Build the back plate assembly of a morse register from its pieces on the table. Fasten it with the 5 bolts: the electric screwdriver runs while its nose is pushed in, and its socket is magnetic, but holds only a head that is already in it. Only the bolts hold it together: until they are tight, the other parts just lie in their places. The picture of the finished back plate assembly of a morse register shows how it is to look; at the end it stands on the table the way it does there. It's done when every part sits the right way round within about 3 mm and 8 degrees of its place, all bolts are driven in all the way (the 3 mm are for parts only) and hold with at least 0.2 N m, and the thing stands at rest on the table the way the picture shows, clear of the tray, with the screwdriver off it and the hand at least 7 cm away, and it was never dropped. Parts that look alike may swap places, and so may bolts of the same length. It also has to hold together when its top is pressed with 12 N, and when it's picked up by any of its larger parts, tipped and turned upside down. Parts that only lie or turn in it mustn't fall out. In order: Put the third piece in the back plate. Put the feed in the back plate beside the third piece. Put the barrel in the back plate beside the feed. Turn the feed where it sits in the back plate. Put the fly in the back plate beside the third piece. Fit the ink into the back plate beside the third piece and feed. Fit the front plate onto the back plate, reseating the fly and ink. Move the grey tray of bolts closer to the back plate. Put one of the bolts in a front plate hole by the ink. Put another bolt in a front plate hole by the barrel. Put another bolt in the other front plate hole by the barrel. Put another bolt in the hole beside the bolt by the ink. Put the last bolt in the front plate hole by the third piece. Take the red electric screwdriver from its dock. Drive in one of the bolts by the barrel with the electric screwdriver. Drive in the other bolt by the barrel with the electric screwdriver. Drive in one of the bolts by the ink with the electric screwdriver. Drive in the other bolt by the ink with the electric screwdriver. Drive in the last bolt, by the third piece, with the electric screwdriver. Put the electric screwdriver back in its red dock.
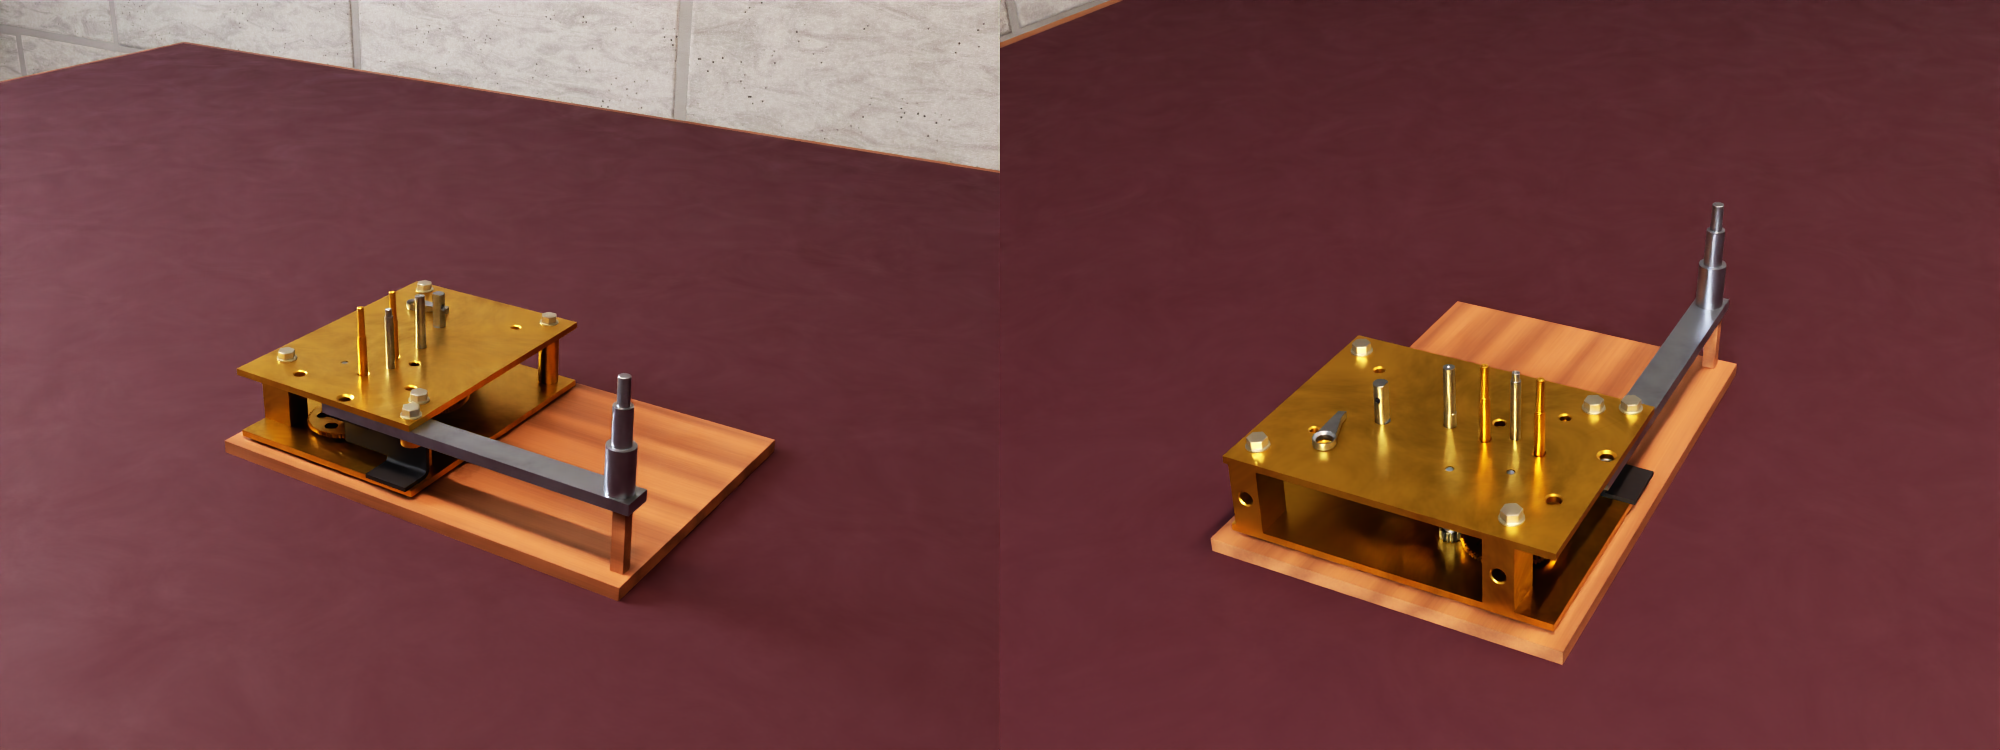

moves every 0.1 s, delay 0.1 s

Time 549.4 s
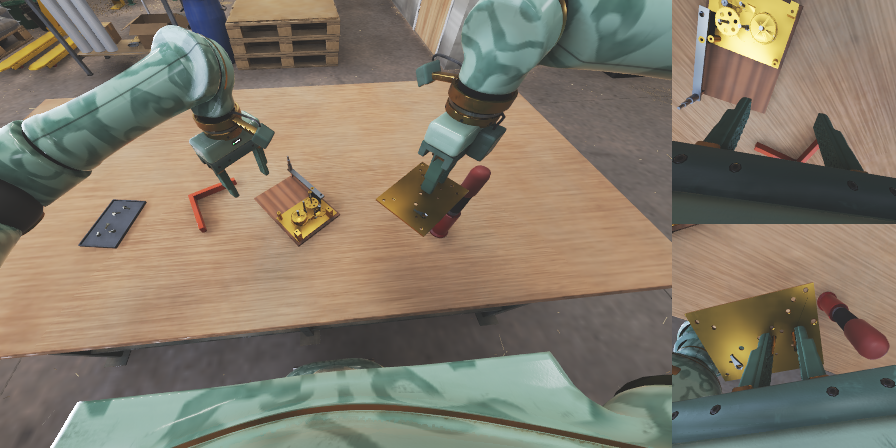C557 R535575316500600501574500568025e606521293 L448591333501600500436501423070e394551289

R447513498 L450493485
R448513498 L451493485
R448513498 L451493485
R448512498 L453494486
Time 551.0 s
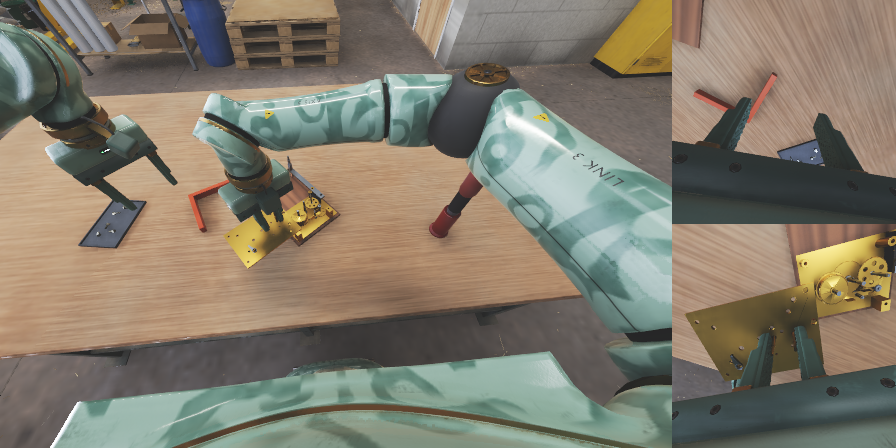C557 R462603315500600500574500568025e534538310 L408585321501600500436500423070e368546262

R501504500
R501500500499500500500
hold
hold
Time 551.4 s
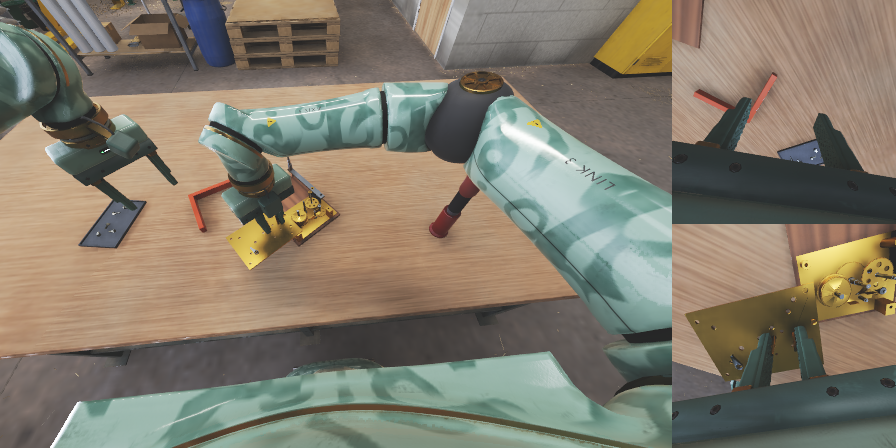C557 R462605315500600500574500568025e534540310 L408585321501600500436500423070e368547263

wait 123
R501498501
R504498504
R508498510
R513498516
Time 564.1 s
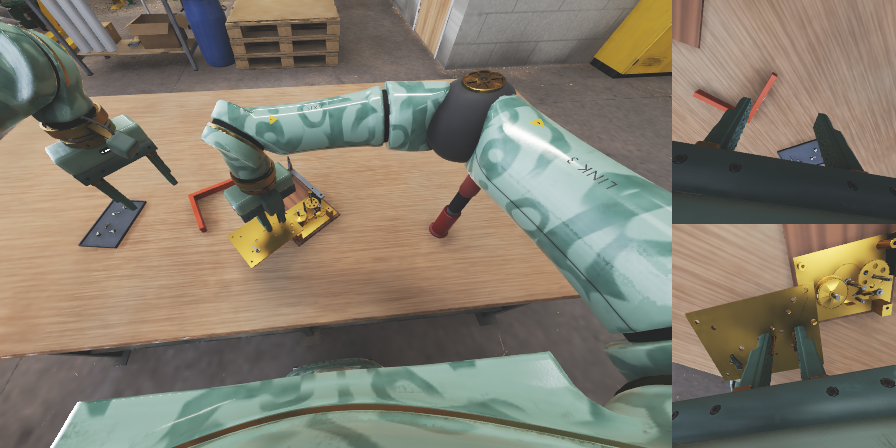C557 R463605317500600500574500568025e534539310 L408585321501600500436500423070e368547263

R518498523
R523499529
R524499531
R524498532
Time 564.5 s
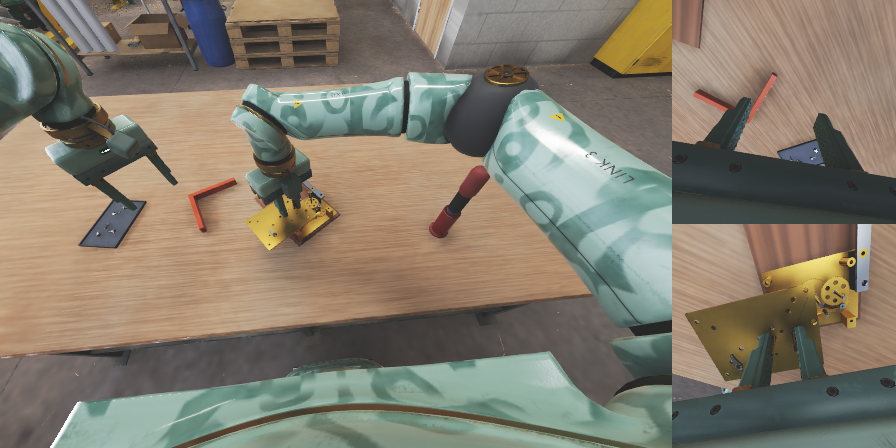C557 R471605327500600500574501568025e540539311 L408585321501600500436500423070e368547263

R522499529
R518500523
R512501516
R507502509
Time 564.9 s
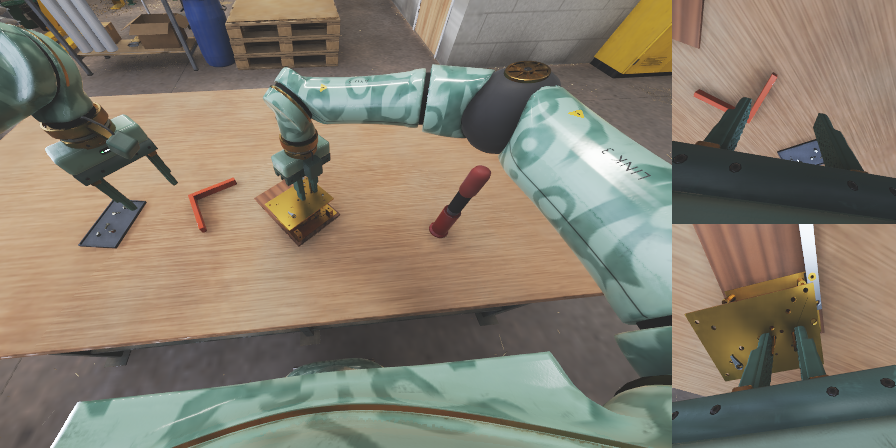C557 R480605339500600500574501568025e546538312 L408585321501600500436500423070e368547262

R503503504
R501502501
R500501500
R500501499
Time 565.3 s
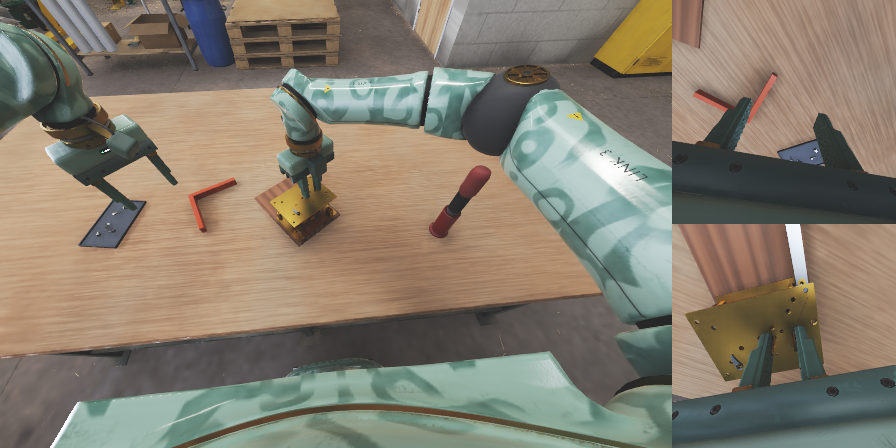C557 R481607341500600500574500568025e547539312 L408585321501600500436500423070e368547262

hold
hold
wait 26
R500499499
R500500499
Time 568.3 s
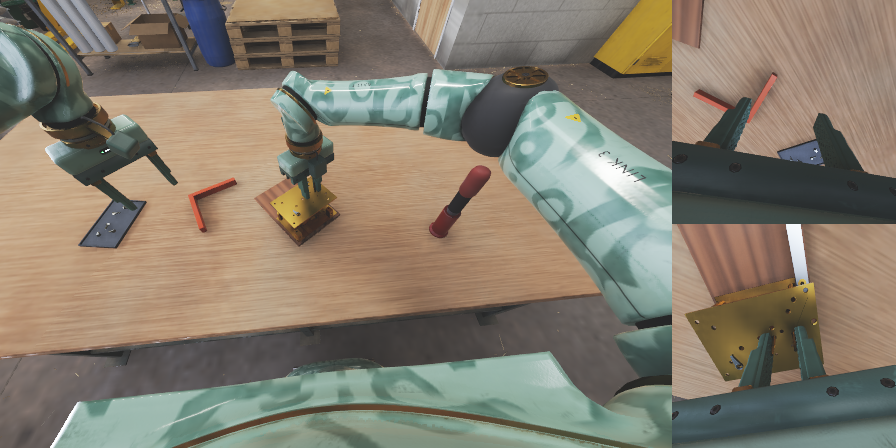C557 R481607341500600500574500568025e546540312 L408585321501600500436500423070e368547262

R500501500
R500501500
hold
hold
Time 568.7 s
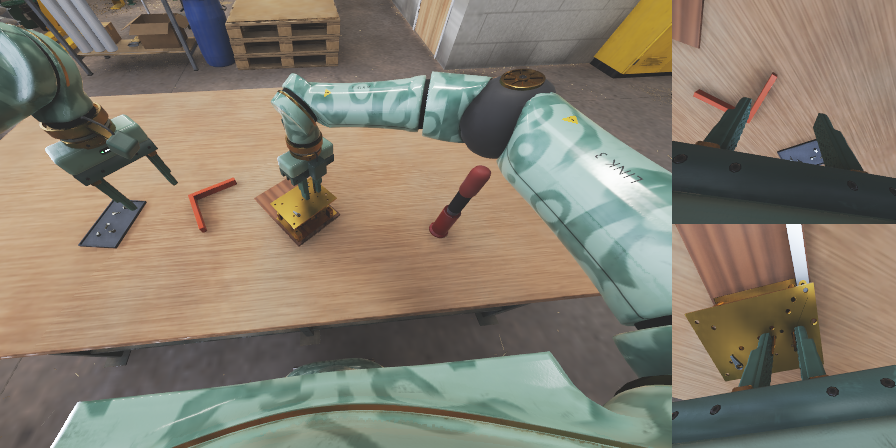C557 R481608341500600500574500568025e546540312 L408585321501600500436500423070e368547262

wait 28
R500499499
R500500499
R500501499
hold
hold
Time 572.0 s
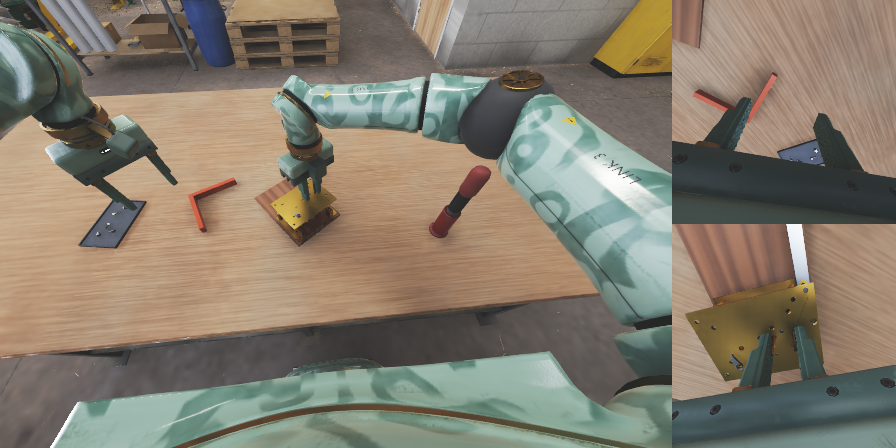C557 R481609341500600500574500568025e546541312 L408585321501600500436500423070e368547262

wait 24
R501498500500501500500
hold
R501498500
R501498500
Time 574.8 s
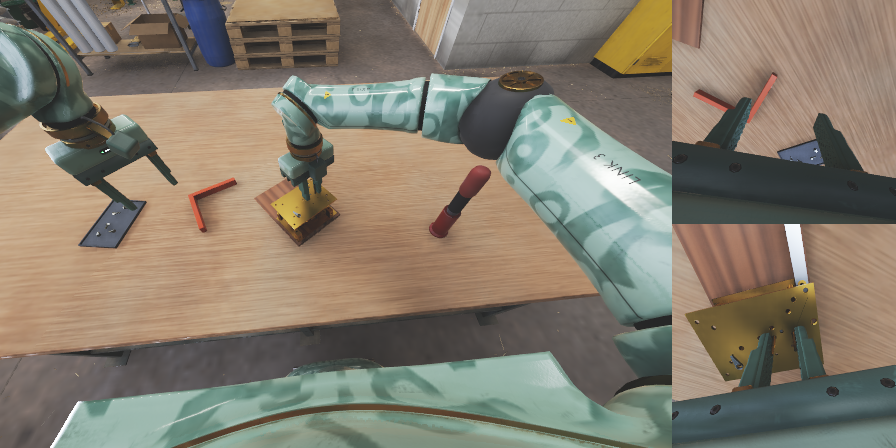C557 R481609341500600500574500567025e546541312 L408585321501600500436500423070e368547262

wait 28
R500499499
hold
hold
hold
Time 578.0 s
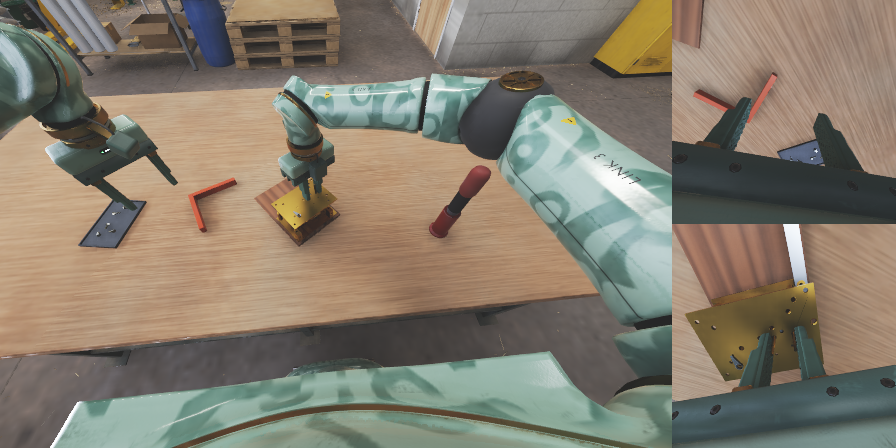C557 R481609341500600500574500567025e546541312 L408585321501600500436500423070e368547262

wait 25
R500499499
R500501499
hold
hold
hold
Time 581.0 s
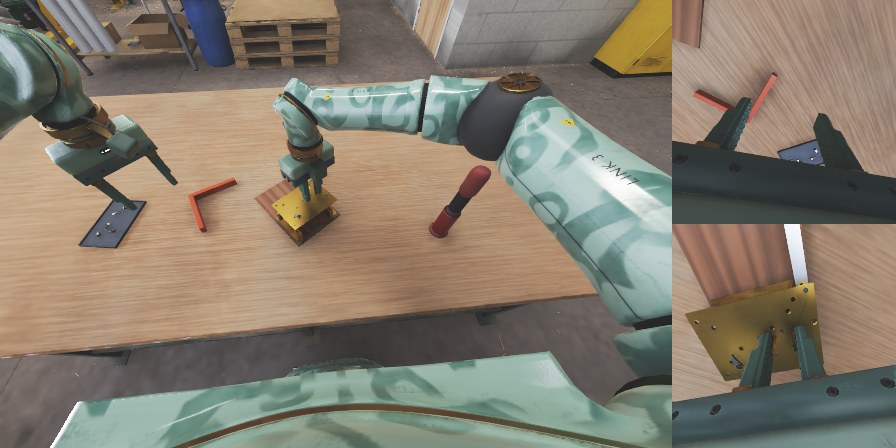C557 R481610341500600500574500567025e546541312 L408585321501600500436500423070e368547262

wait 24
R500499500
hold
R499499499499499500500
R499500499
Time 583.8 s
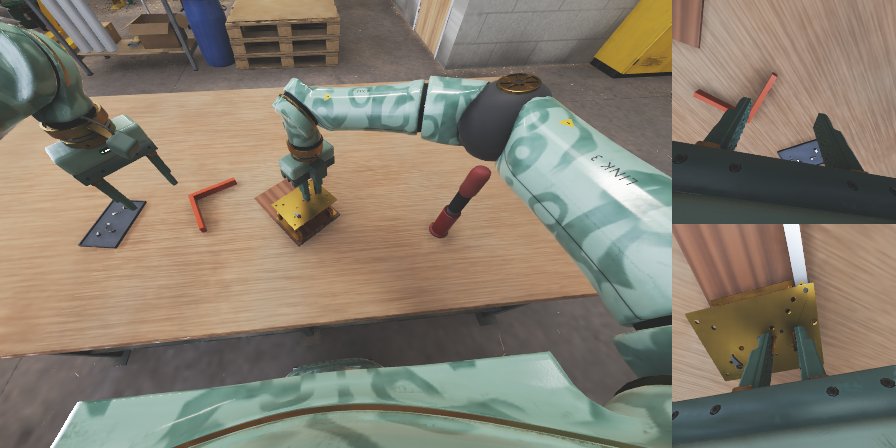C557 R481610341500600500574500567025e546541312 L408585321501600500436500423070e368547262

hold
R501501499
R501501499
hold
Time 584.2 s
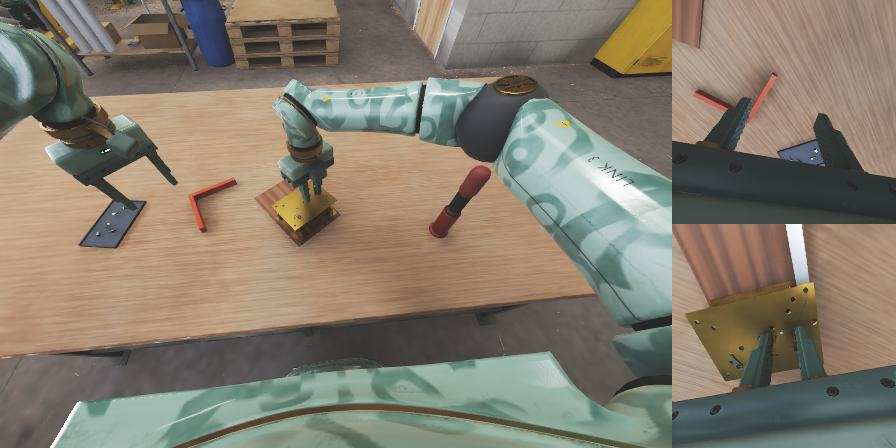C557 R481611341500600499574500568025e546542312 L408585321501600500436500423070e368547262

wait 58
R500499499
R500500499
R500502499
hold
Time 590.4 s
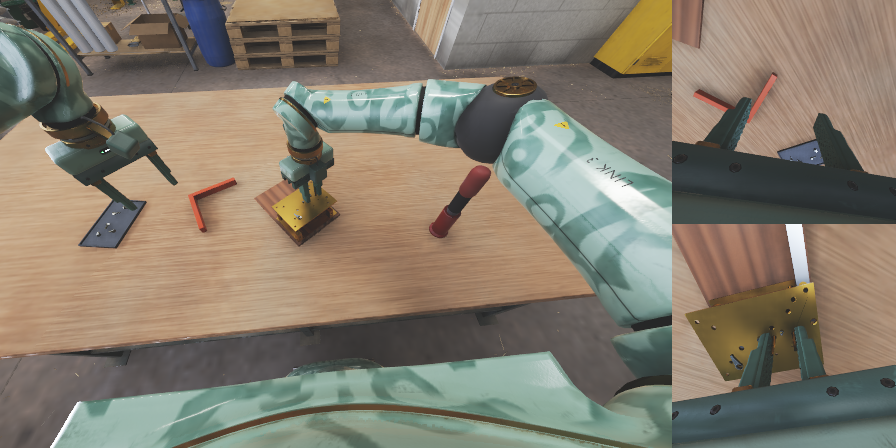C557 R481611341500600499574501568025e546542312 L408585321501600500436500423070e368547262

hold
hold
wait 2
R500498499
hold
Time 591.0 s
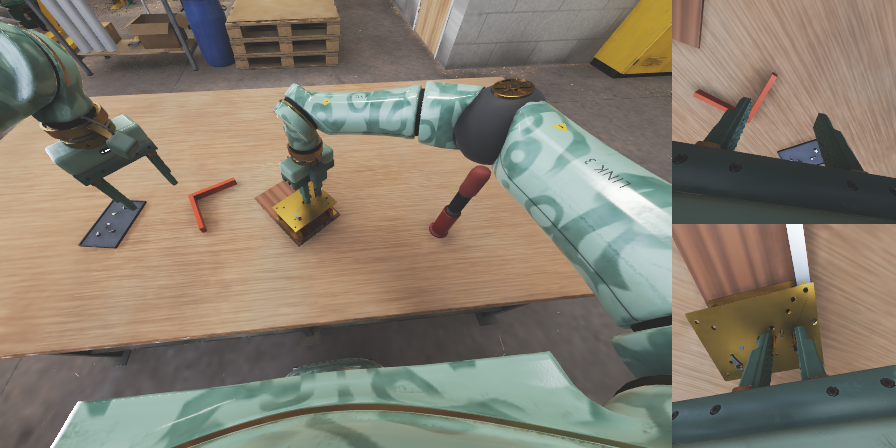C557 R481612341500600499574500568025e545542312 L408585321501600500436500423070e368547262

hold
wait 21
R501499500
R501501500
R501502499501501500500
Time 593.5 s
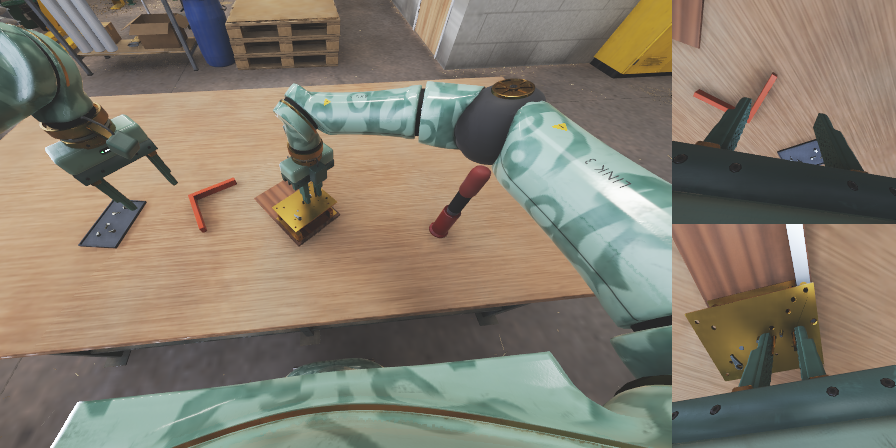C557 R481612341500600499574500568025e546542312 L408585321501600500436500423070e368547263

R500503499
R500503499500500501500
R500503499
R500502499
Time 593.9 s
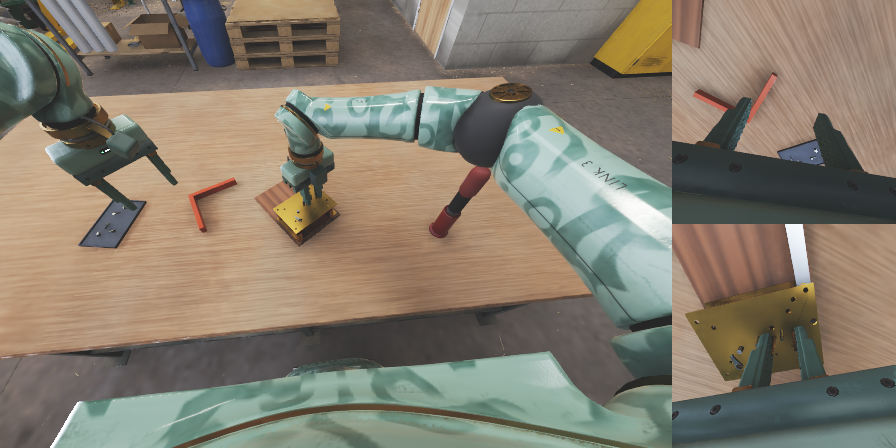C557 R481614341500600500574500567025e546544312 L408585321501600500436500423070e368547263

R500501499
hold
hold
hold
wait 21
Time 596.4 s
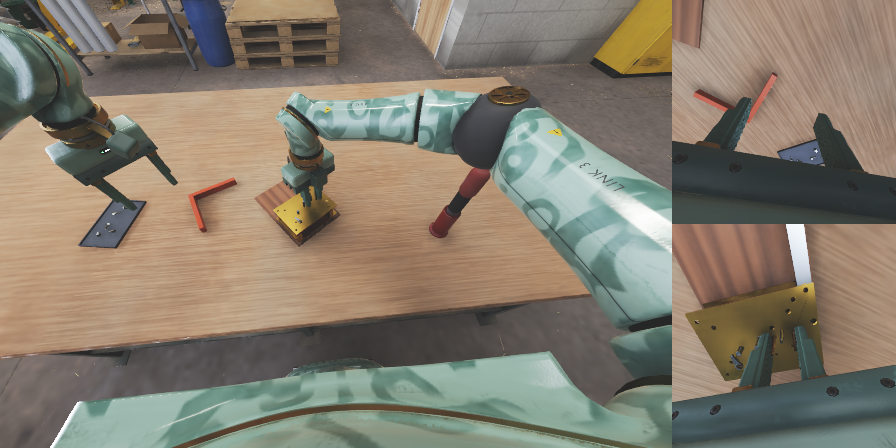C557 R481615341500600500574500567025e546544312 L408585321501600500436500423070e368547262

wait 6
R501499499
hold
hold
hold
hold
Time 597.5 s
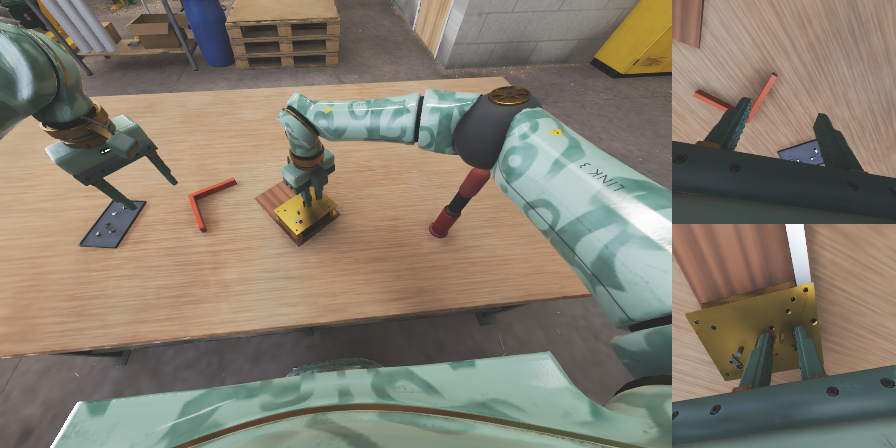C557 R481615341500600500574500567025e546544312 L408585321501600500436500423070e368547262

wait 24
R500499499
R500501499
R500502499
hold
